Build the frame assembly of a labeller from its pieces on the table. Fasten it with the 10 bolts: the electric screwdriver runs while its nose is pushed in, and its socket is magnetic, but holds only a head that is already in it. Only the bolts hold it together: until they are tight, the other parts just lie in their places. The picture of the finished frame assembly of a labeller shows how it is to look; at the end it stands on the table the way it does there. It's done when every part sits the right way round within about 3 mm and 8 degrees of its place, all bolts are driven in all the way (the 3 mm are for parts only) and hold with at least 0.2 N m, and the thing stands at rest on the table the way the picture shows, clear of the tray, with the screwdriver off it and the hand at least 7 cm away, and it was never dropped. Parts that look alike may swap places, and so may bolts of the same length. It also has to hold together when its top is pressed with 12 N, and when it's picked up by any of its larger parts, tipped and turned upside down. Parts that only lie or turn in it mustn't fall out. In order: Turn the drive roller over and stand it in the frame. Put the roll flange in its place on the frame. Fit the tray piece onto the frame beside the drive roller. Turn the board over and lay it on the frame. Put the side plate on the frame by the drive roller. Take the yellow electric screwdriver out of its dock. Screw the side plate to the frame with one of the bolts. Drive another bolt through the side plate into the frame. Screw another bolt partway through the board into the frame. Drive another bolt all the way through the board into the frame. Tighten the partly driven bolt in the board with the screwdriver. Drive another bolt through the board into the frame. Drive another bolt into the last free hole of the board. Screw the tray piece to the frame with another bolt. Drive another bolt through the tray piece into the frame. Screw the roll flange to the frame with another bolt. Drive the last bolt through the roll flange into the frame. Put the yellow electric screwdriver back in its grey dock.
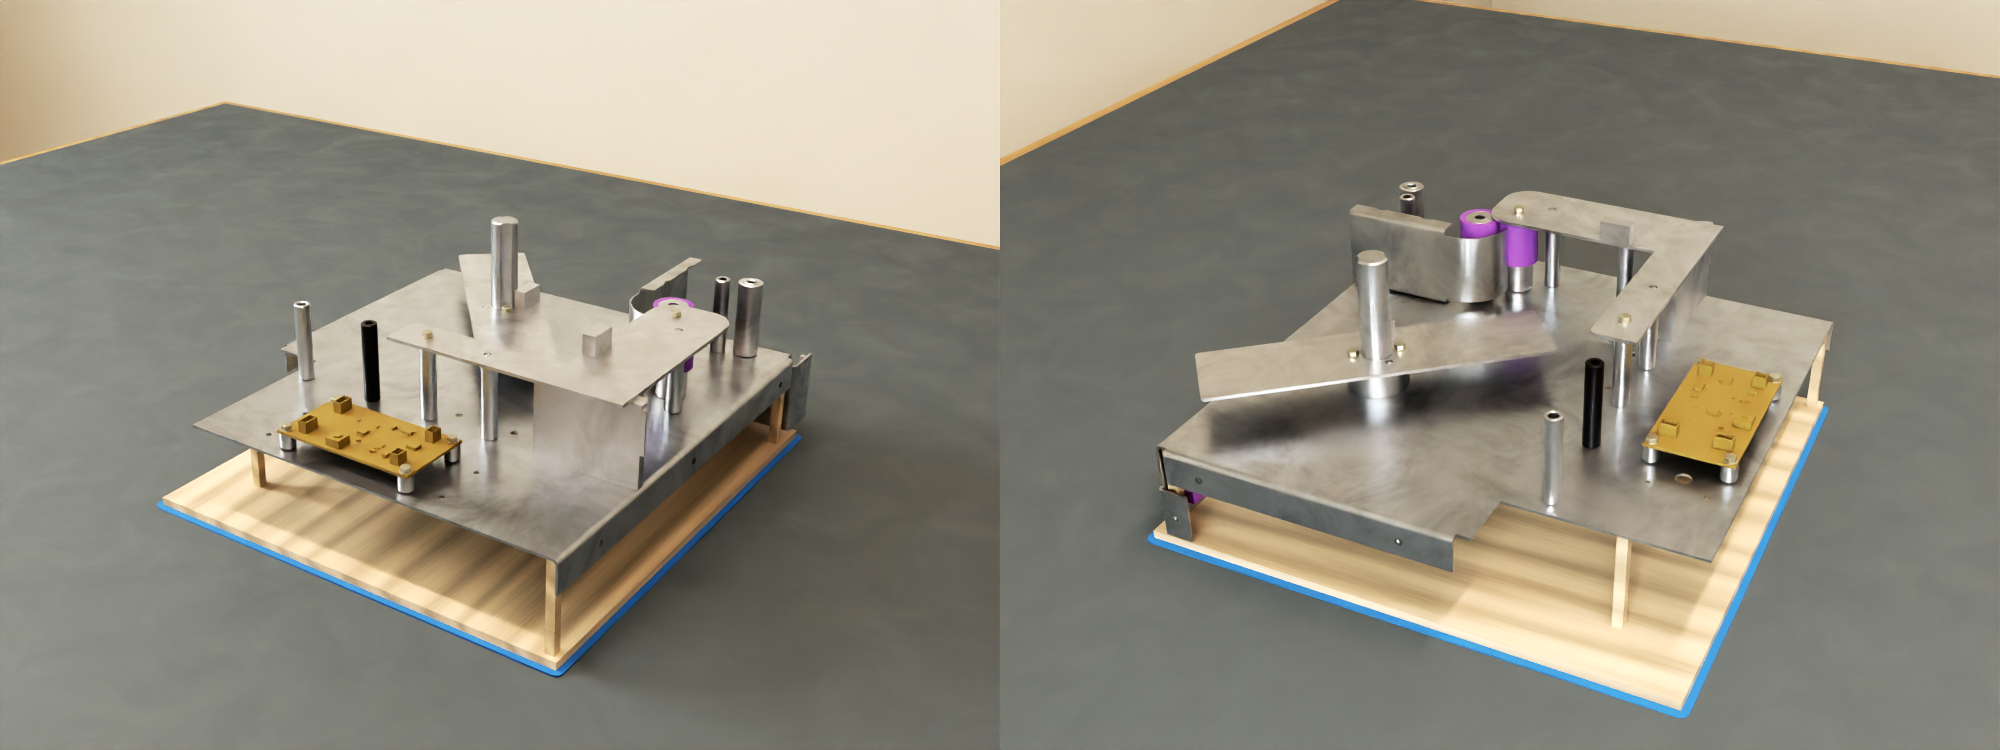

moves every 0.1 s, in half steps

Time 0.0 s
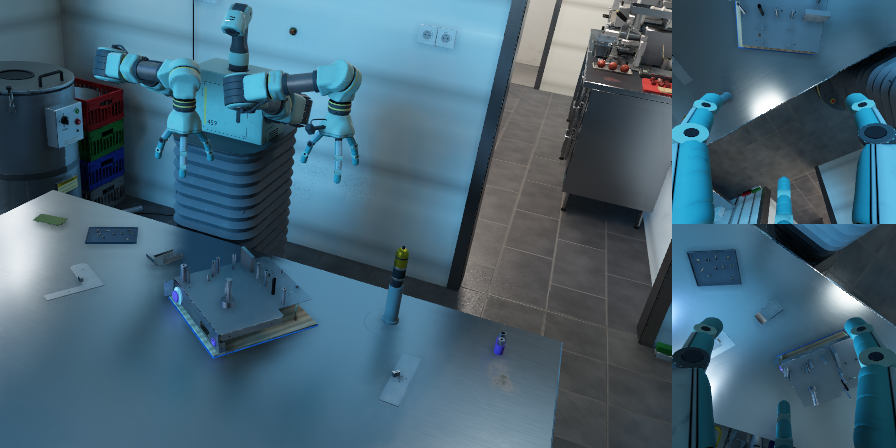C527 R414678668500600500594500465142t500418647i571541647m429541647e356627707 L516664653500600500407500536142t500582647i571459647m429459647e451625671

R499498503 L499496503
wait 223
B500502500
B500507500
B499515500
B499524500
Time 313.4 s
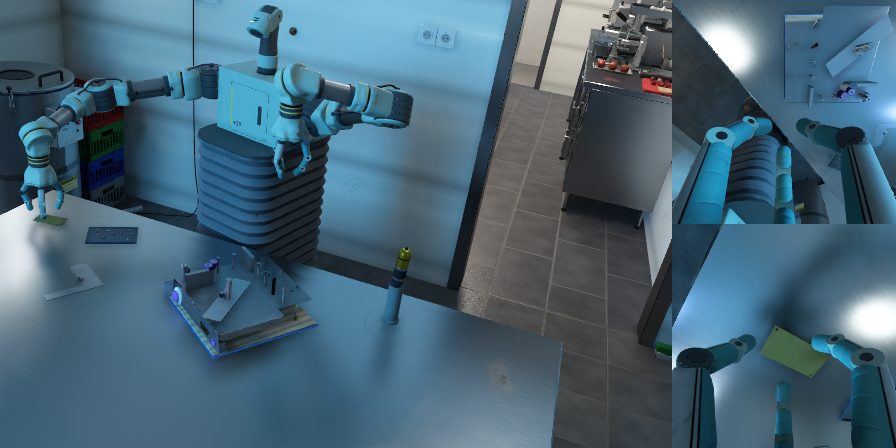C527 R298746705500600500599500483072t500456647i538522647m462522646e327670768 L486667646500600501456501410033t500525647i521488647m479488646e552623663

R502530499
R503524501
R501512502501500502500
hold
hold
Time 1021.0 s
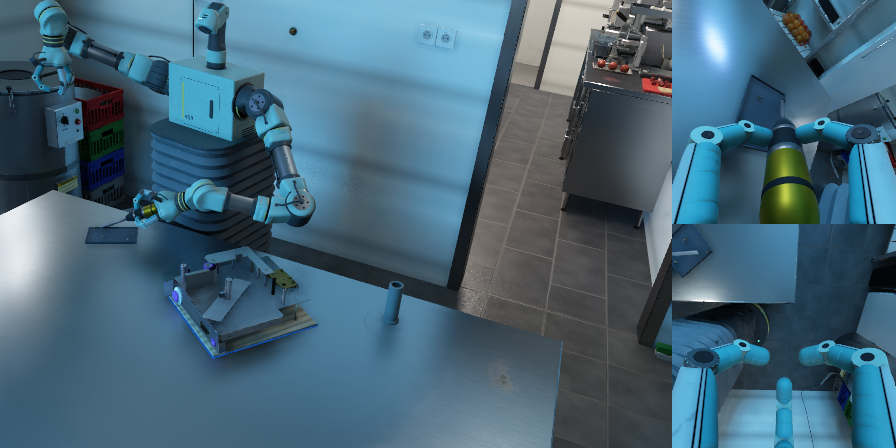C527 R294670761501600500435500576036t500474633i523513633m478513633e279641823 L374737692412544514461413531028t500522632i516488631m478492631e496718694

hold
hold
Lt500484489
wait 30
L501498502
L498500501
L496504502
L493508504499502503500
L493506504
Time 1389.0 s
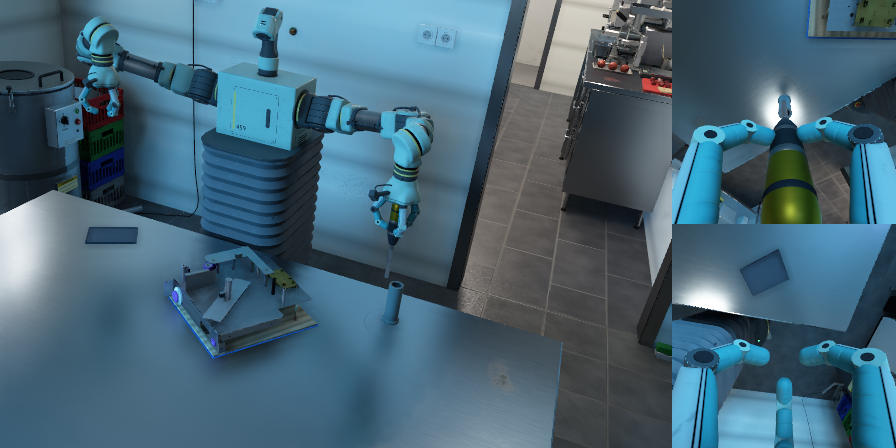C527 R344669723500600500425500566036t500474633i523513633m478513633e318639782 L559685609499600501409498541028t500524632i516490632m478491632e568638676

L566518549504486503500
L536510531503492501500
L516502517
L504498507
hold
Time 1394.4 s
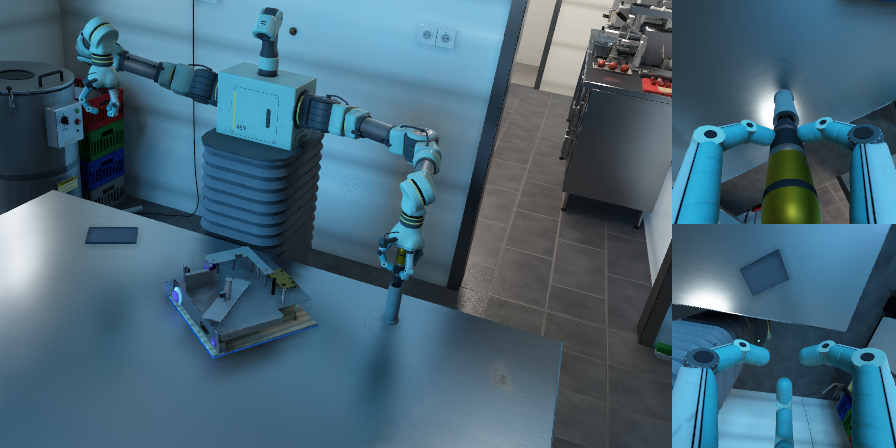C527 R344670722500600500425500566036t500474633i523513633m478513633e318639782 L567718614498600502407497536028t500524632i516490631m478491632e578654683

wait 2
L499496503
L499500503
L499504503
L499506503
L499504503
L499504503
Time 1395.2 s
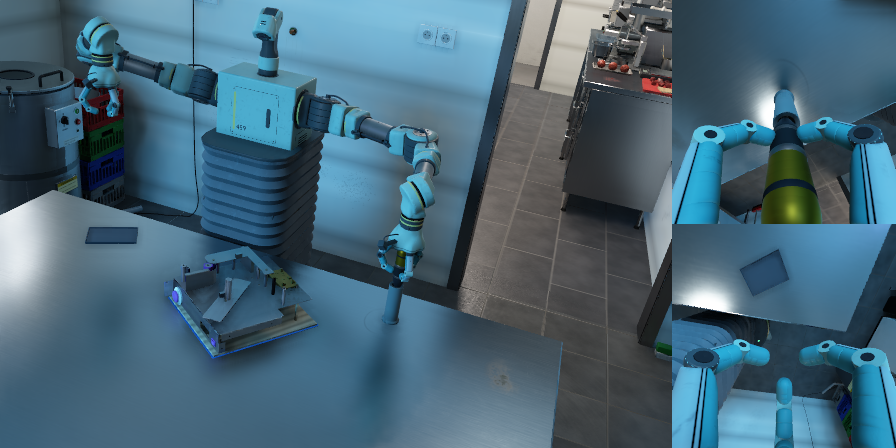C527 R344670722500600500425500566036t500474633i523513633m478513633e318639782 L567720614498600502407497536028t500524632i516490631m478491632e577654683

L499504503
L499506503
L499494503
Li479511483
hold
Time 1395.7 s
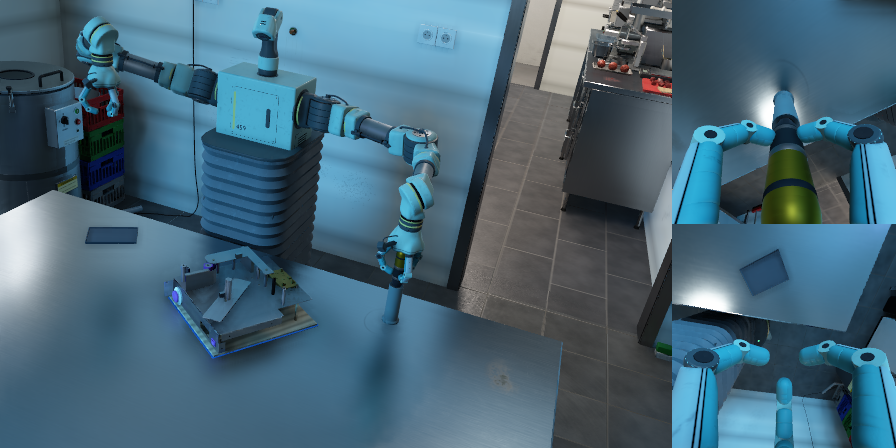C527 R344670723500600500425500566036t500474633i523513633m478513633e318639782 L566721614498600502407497536028t500524632i516490631m478491632e577655683

hold
Lt500483489
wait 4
L499496503t500488493i484508489m518511487
Lt500496498i495503497m506504497
Lt500501500i501500500m499500500
Lt500502500i502499500m498499500
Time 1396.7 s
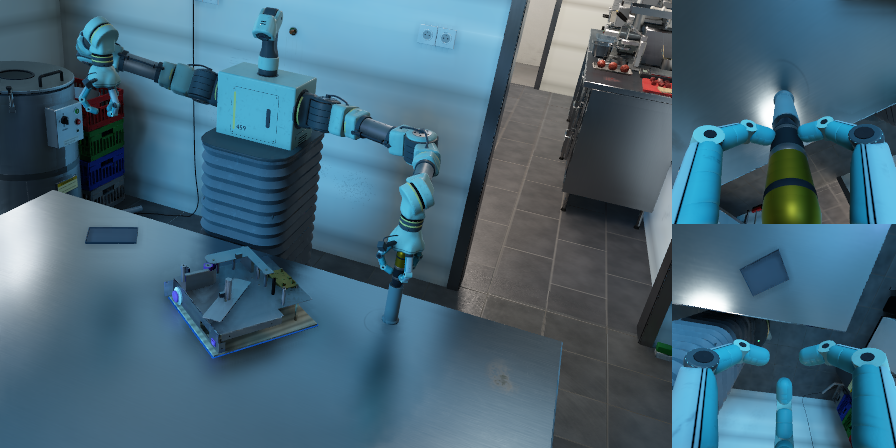C527 R344670722500600500425500566036t500474633i523513633m478513633e318639782 L566721614498600502407497536031t500525633i517490632m477490633e577655683

Lt500503500i503498500m498498500
Lt500504499i504497499m497498499
Lt500509502i513492505m490493506
Lt500512510i517491513m485489514
Lt500514513
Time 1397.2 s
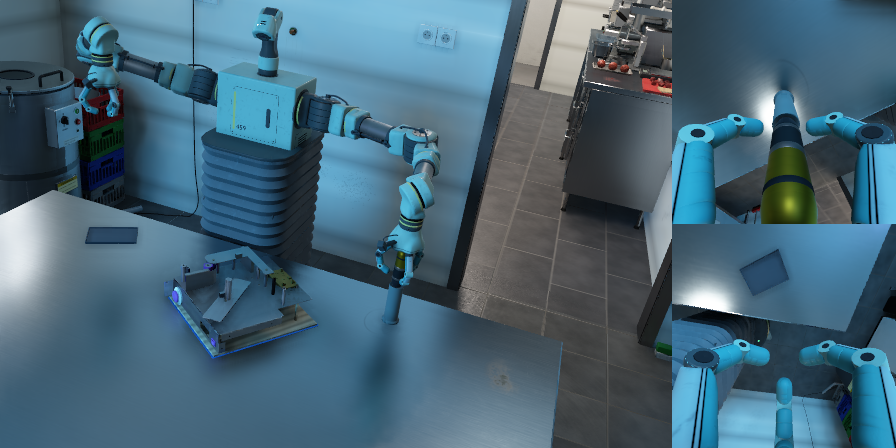C527 R344670723500600500425500566036t500474633i523513633m478513633e318639782 L566720614498600502407497536060t500537639i531481641m464481643e577654683

Li511494509m493494507
Lm499498502
hold
hold
Lt500502500
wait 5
L501492502
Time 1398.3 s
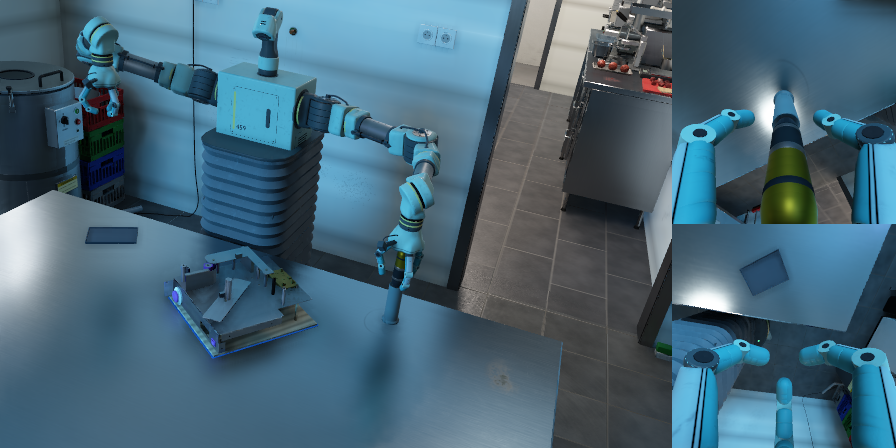C527 R344670723500600500425500566036t500474633i523513633m478513633e318639782 L566721614498600502407497536075t500546646i539477647m461478647e577654683

L501488502
L499478503
L499468503
L499454503
L499440503
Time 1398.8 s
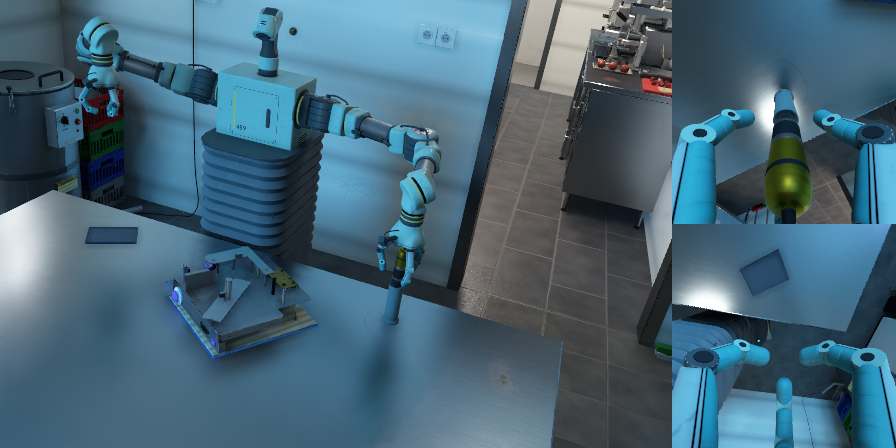C527 R344670722500600500425500566036t500474633i523513633m478513633e318639782 L566717614498600502407497536075t500546646i539477647m461478647e578653683

L499424503
L499410503
L499402503
L499398503
L498400501
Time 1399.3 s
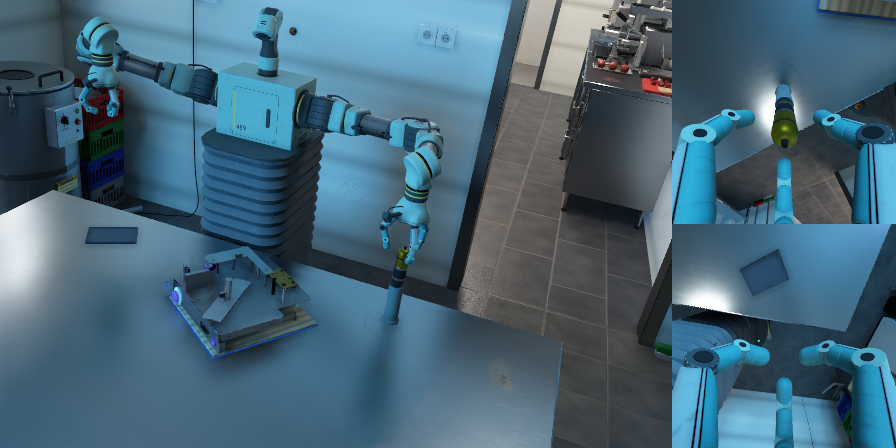C527 R344670723500600500425500566036t500474633i523513633m478513633e318639782 L566699614498600502407497536075t500546646i539477647m461478647e577647683

L498408501
L498426501
L500448504
hold
L500486504
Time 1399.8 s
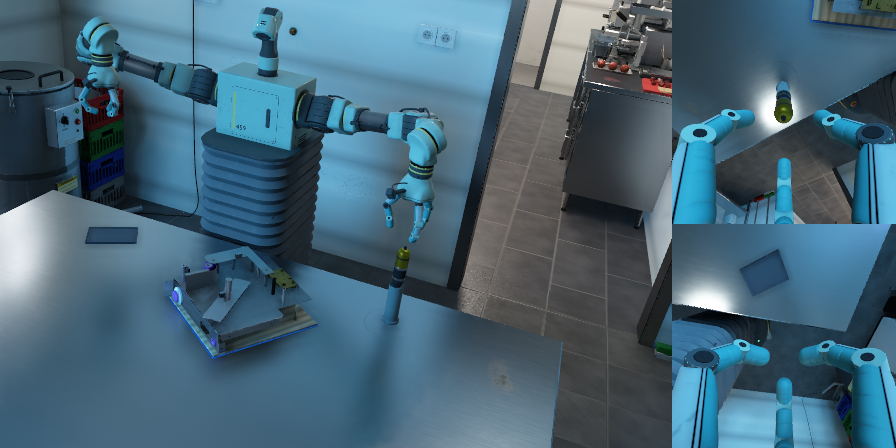C527 R344670723500600500425500566036t500474633i523513633m478513633e318639782 L566684614498600502407497536075t500546646i539477647m461478647e574640682

hold
hold
hold
hold
hold
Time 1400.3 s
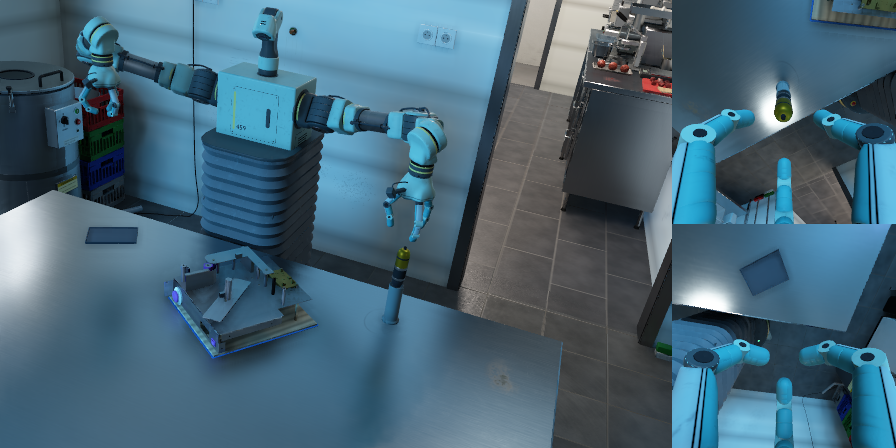C527 R344670723500600500425500566036t500474633i523513633m478513633e318639782 L566684614498600502407497536075t500546646i539477647m461478647e574640682

hold
hold
hold
hold
hold
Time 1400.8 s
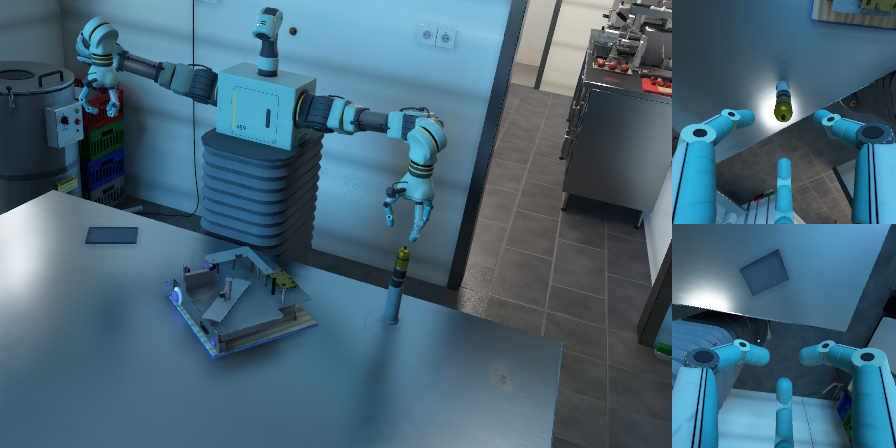C527 R344670723500600500425500566036t500474633i523513633m478513633e318639782 L566684614498600502407497536075t500546646i539477647m461478647e574640682

done
